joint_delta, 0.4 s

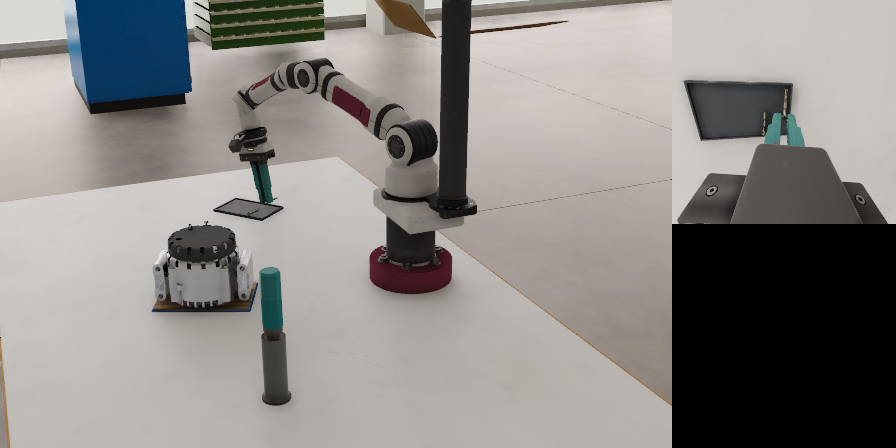R joints 70 67 50 -29 88 49, 165 -481 802, -11 15 -98, -59 79 19, 8. Camera 748 1583 1561, -32 -87 -36, -93 36 -2

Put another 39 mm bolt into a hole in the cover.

R485497483534545461492
